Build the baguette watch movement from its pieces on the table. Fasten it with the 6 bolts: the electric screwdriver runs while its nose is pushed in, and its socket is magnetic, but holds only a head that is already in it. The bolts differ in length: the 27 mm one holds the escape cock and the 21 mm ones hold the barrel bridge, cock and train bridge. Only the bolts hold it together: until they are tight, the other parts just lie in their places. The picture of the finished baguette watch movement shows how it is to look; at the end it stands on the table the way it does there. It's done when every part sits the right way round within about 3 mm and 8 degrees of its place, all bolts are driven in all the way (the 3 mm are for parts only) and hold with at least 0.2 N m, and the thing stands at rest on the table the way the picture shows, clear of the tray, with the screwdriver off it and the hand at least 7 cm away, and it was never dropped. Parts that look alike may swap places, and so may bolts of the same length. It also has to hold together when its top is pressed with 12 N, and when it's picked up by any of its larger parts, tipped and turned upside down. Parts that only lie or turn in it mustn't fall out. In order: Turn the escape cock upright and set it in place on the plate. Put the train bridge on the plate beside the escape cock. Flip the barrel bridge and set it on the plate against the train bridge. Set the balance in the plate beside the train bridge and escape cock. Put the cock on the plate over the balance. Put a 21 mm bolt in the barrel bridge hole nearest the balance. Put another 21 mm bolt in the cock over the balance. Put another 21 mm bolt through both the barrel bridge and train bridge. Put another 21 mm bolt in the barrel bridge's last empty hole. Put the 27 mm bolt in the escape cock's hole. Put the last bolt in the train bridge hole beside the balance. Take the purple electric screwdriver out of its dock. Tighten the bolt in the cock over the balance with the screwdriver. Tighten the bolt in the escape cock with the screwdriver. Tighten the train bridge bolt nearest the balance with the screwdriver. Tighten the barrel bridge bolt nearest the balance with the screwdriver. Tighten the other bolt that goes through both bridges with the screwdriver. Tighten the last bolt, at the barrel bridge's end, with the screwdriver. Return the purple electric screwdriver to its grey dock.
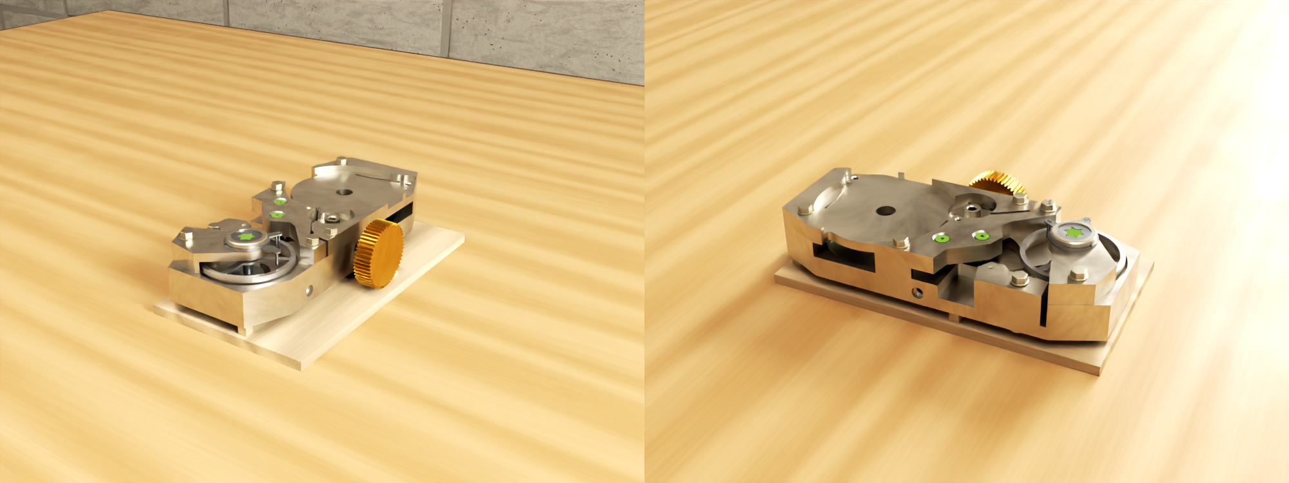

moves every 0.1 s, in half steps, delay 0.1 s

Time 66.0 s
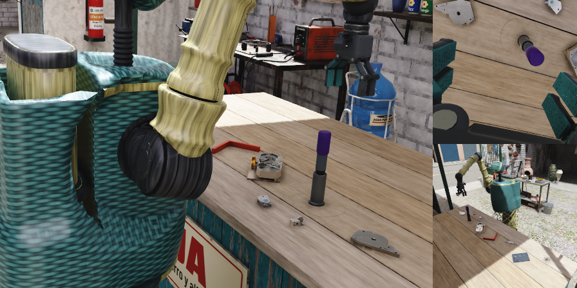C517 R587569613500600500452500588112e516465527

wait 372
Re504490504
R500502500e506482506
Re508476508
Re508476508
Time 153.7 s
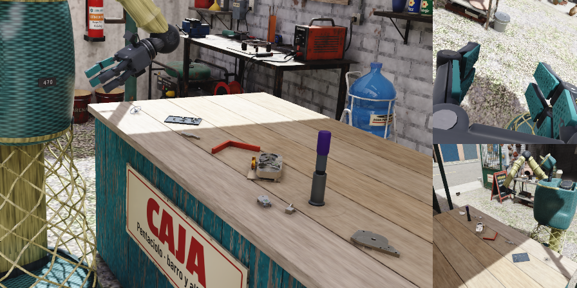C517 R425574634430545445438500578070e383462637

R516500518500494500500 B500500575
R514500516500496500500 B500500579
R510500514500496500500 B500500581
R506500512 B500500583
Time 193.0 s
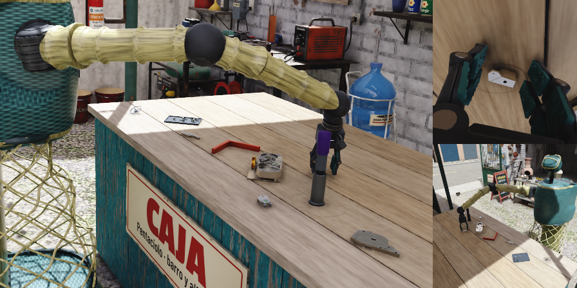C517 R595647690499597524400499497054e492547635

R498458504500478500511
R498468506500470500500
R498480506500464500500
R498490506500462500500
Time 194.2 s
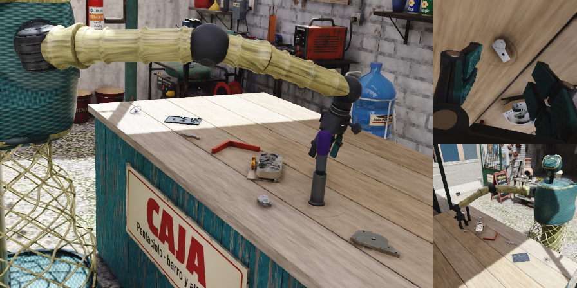C517 R594637693482596519429500430065e495548644

R498496506500462502500
R498492506500462500500
R496494506500462500500
R498494506500464502500
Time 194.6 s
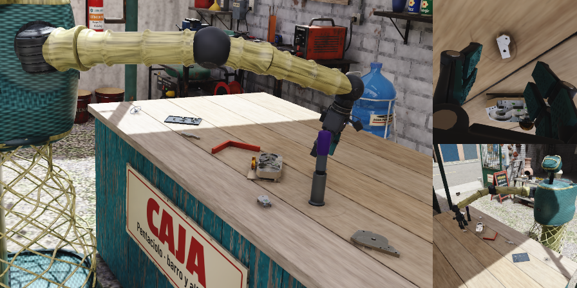C517 R594636694476596513451500413065e496551649

R498496506500464502500
R498498506500462502500
R498498504500462502500
R498502506500464500500
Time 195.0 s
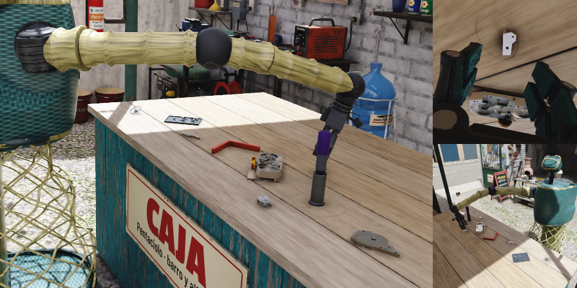C517 R594636695472596507477500403065e498552654

R498508506500466500500
R498516504500472500500
R500518502500482500500
R500510502500492500500
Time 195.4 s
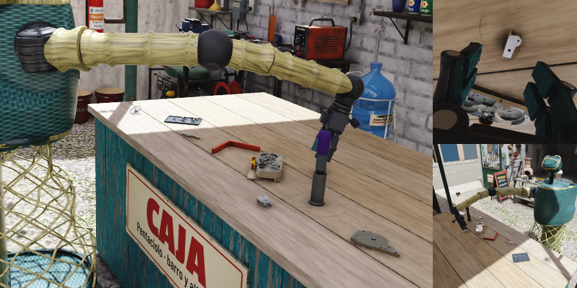C517 R593638696471596500500500400065e498553659

hold
hold
hold
hold
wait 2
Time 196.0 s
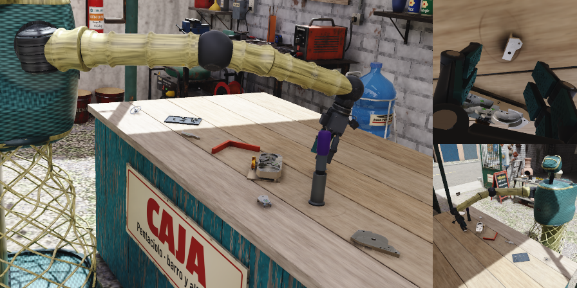C517 R593639696471596500502500400065e499554660

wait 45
R498502500500500500465
R492510500
R486518498498502502500
R484528498498504502500
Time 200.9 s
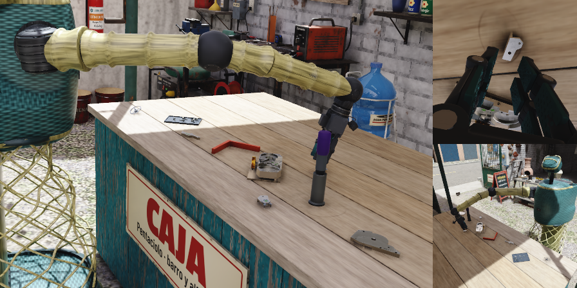C517 R592641696471596500502500400030e499554659

R486534498
R490528498500502500500
R496518498
R498508500
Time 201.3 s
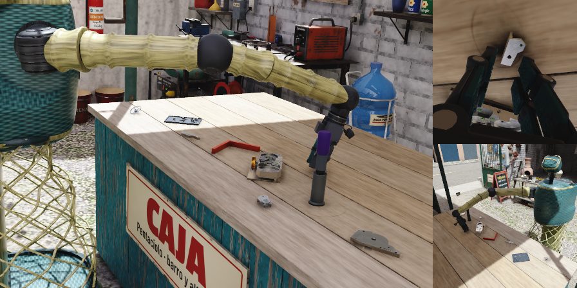C517 R590647695470595500500500400030e498556657

hold
hold
hold
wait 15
R500498500500500500469
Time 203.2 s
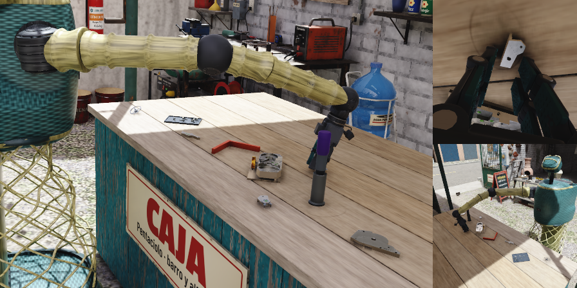C517 R590648695470595500500500400030e498557657

hold
hold
hold
hold
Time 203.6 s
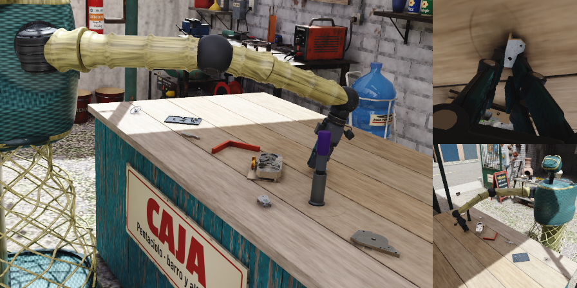C517 R590648695470595500500500400013e498557657

hold
hold
hold
hold
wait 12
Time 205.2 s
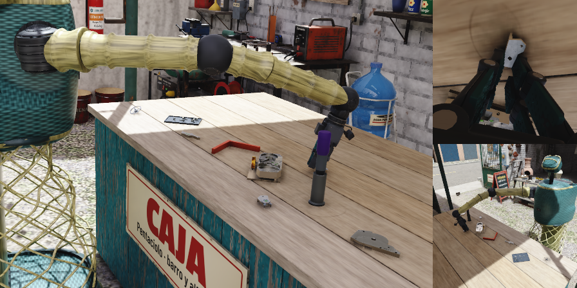C517 R590648695470595500500500400013e498557657

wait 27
R498488502
R498472502
R496446502500504500500
R492426504500512500500
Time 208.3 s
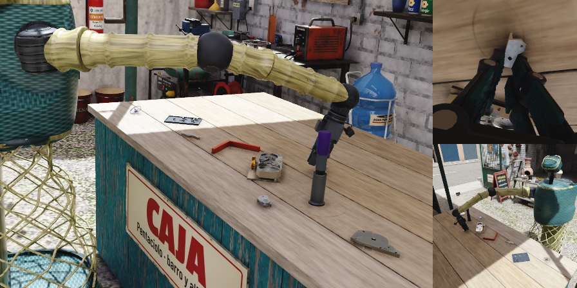C517 R590644695470595500499500400013e498555657

R486422506500522500500
R480436508502530500500e485460458
R478456510502536500500
R478472512502538500500
